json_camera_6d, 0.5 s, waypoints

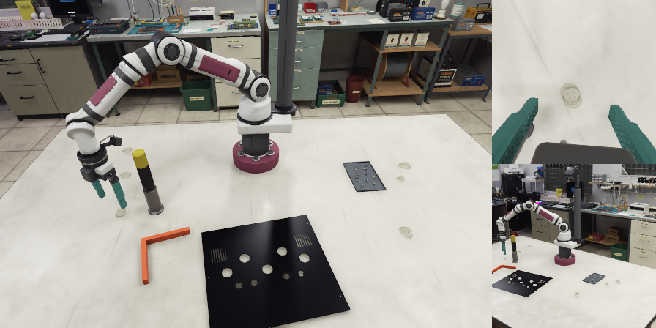R -390 101 866, 3 79 62, -88 -28 40, 80. Camera 675, -3 -78 -62
{"arm": {"position": [-0.390, 0.101, 0.866], "rotation": [-0.481, 0.555, -0.679, -0.876, -0.275, 0.396], "gripper": 0.080}}

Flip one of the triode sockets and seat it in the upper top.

{"arm": {"position": [-0.387, 0.106, 0.865], "rotation": [-0.246, 0.688, -0.683, -0.968, -0.141, 0.206], "gripper": 0.040}}
